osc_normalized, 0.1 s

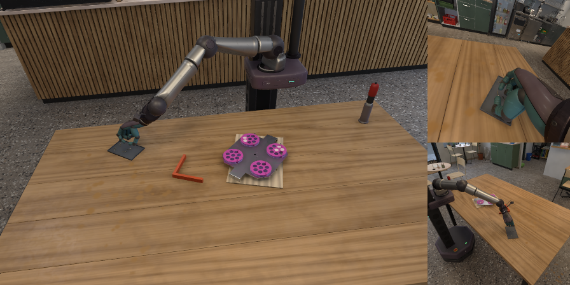R 391 -722 60, 29 -27 -92, -48 -87 10, 7, tips 17 31 106, 18 63 108, 6 43 74, -10 40 66, -21 39 59. Base. Camera 1454 -401 877, -78 5 -62, 10 99 -4

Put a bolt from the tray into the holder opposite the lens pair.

[-0.057, 0.004, -0.023, 0.032, -0.012, -0.073, 0.85, 0.000, 0.000, 0.000, 0.000, 0.000, 0.000, 0.000, 0.000, 0.000, 0.000, 0.000, 0.000, 0.000, 0.000, 0.000, 0.000, 0.000, 0.000]
